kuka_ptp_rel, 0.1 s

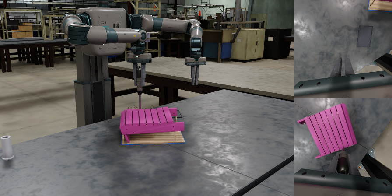R joints 84 30 -93 119 82 -87 -23, 498 -86 242, 0 0 -100, -92 -38 0, 30. L joints 82 65 -100 116 79 -76 23, 505 379 180, 0 0 -100, -48 -88 0, 12. Torso joints 808. Base. Camera 1766 -1172 582, -72 65 -24, 67 74 -1

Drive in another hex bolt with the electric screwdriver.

R: PTP_REL {A1 0.33, A2 0.00, A3 0.24, A4 0.27, A5 0.42, A6 -0.25, A7 0.23}
R: GRIP(0.3)
